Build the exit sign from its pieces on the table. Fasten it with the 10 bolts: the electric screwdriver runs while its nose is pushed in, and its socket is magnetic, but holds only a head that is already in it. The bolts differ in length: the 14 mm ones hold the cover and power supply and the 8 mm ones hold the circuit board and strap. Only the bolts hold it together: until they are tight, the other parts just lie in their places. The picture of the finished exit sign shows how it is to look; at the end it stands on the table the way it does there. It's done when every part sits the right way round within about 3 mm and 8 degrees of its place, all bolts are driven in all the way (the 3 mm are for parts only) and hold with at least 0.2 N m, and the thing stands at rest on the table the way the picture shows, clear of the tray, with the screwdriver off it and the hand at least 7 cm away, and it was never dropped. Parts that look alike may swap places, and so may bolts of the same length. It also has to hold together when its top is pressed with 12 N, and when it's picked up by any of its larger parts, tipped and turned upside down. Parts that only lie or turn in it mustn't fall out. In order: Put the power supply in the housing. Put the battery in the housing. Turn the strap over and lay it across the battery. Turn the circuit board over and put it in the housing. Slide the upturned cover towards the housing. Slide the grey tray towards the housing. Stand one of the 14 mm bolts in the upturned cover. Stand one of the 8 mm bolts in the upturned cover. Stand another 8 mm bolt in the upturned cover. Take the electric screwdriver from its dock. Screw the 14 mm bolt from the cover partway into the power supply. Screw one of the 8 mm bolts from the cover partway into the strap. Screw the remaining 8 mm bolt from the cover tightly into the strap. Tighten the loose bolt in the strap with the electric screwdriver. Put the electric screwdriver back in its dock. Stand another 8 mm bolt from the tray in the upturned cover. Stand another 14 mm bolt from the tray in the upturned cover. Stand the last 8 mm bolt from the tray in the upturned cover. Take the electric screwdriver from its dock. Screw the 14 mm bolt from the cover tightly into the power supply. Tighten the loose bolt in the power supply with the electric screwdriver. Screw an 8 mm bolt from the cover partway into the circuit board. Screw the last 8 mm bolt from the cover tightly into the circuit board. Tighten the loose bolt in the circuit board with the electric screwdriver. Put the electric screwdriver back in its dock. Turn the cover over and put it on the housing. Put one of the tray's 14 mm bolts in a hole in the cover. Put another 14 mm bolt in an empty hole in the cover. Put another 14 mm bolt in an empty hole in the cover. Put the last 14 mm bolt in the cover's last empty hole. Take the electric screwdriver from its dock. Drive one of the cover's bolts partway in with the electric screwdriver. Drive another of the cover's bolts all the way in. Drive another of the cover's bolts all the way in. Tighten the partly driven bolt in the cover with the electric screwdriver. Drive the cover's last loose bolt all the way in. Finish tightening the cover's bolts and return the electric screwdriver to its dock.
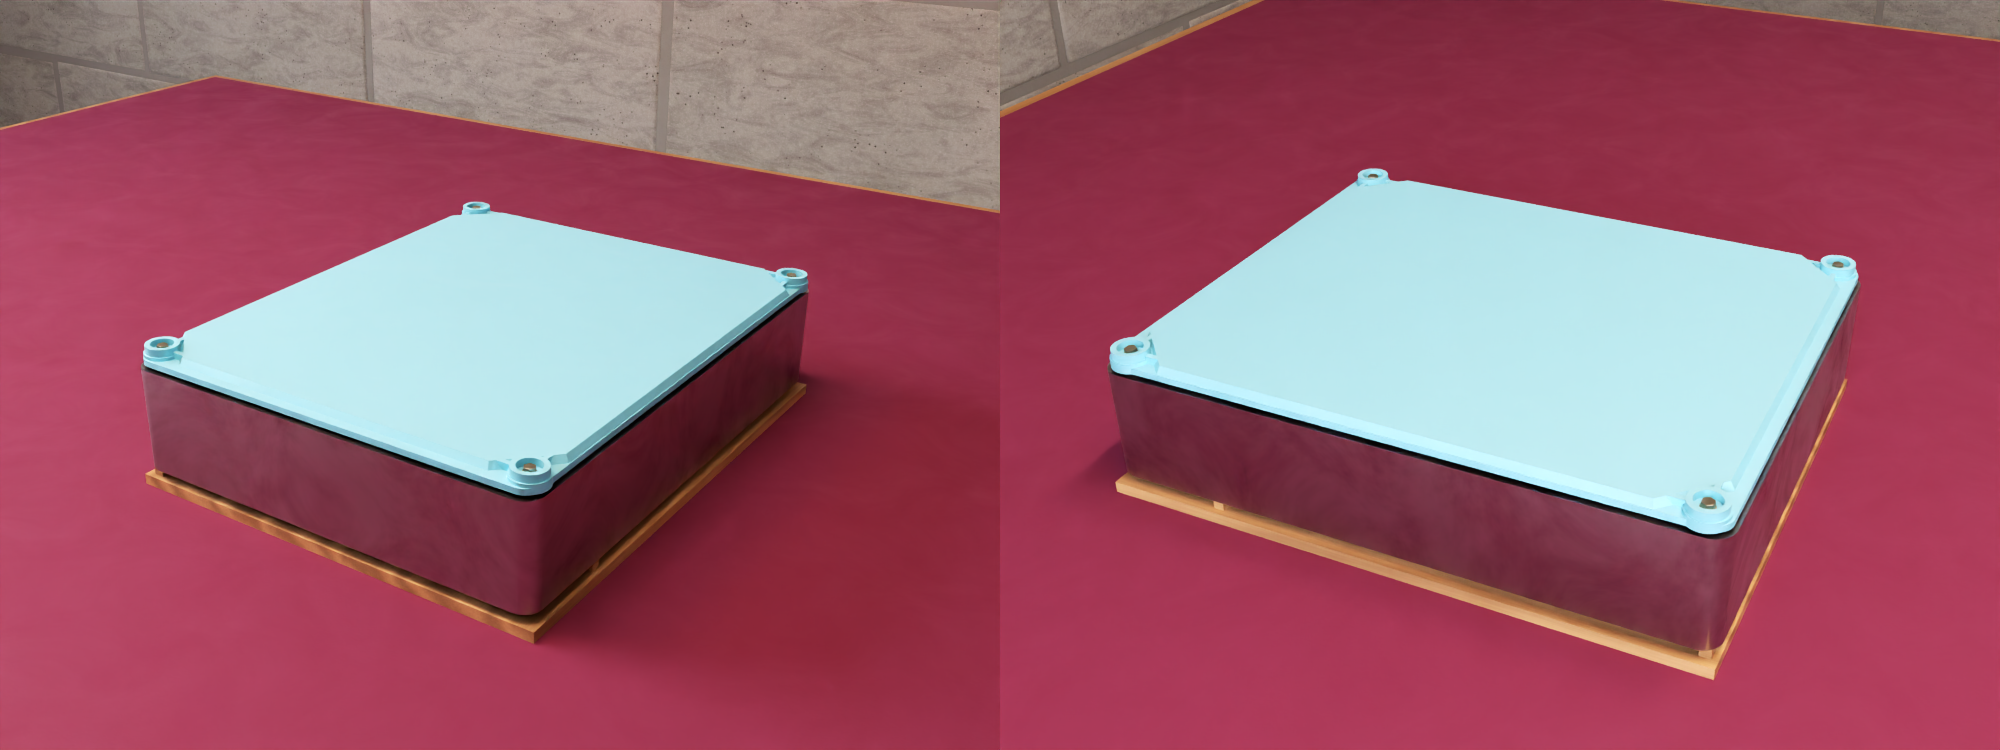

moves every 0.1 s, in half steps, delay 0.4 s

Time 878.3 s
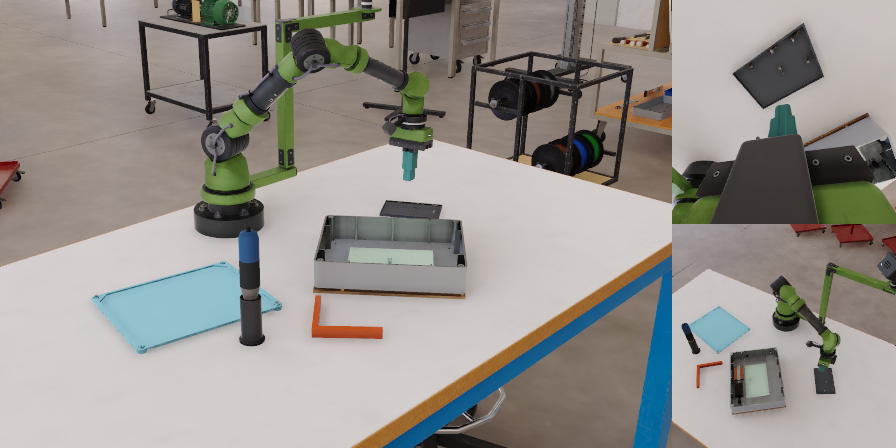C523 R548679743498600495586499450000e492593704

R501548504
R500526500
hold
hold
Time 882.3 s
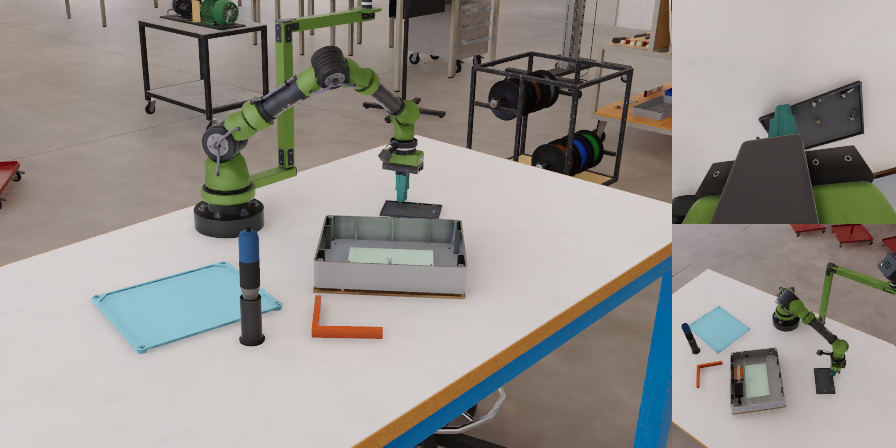C523 R547700756500600500591500458000e501602707

hold
hold
hold
hold
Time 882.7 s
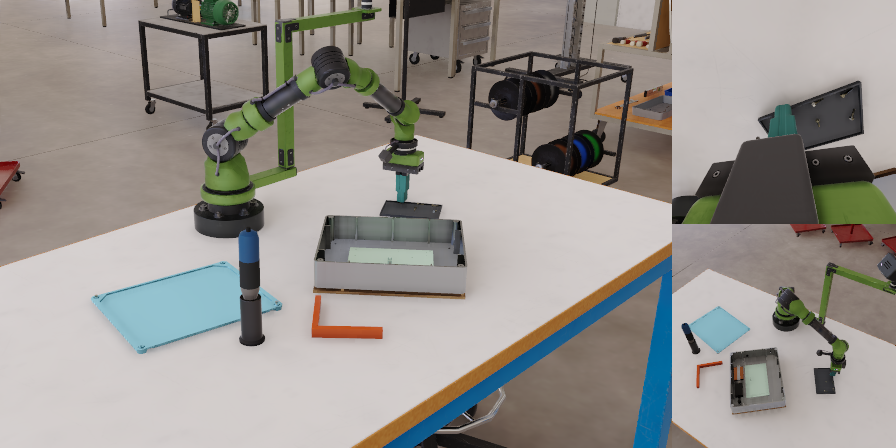C523 R547699756500600499591500458000e501602707

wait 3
R500502500
R501504498
R499504496
R497504495
R496504493
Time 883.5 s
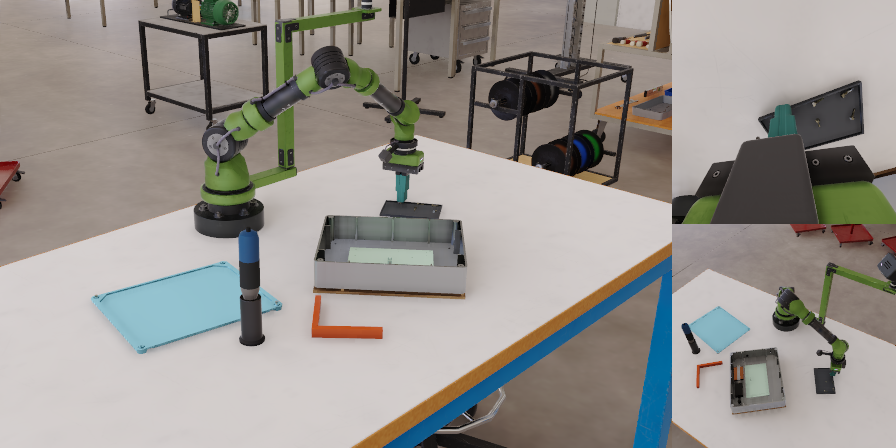C523 R547700756500600500591500458000e501602707

R496504491
R494504493
R494504493500498500500
R496504493
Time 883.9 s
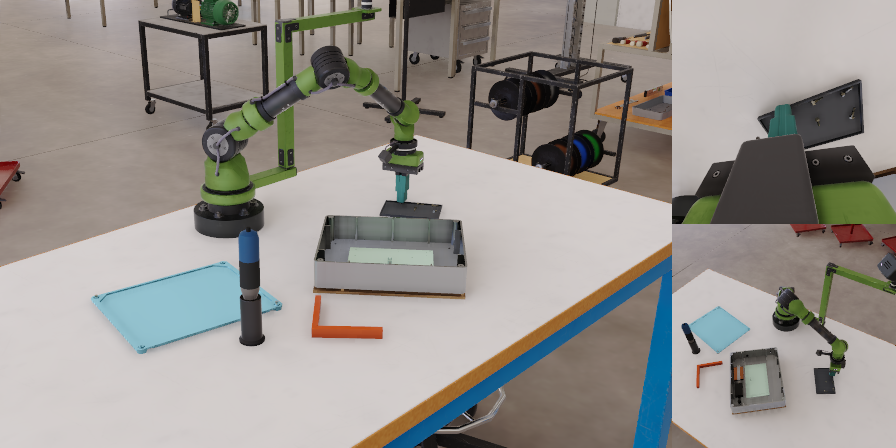C523 R547700755500600500591500458000e500602707

R496504493
R496504493
R496504491
R496504491
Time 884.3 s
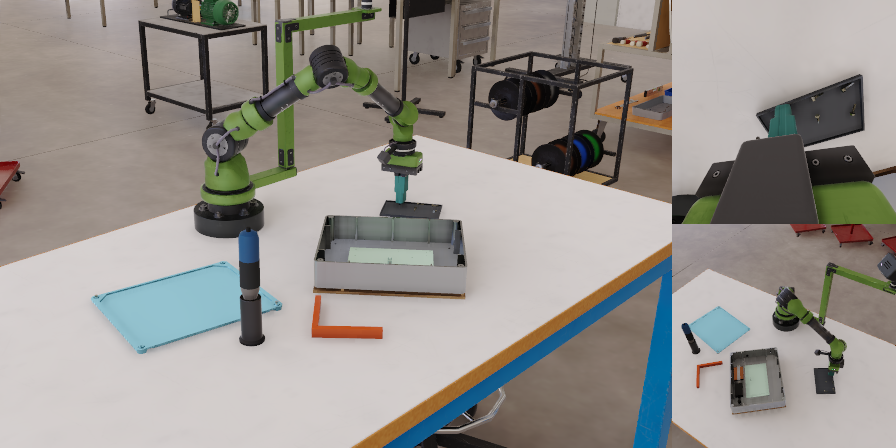C523 R546700754500600500591499458000e500602706

R497502495
R498496499
R499490502
R502482508
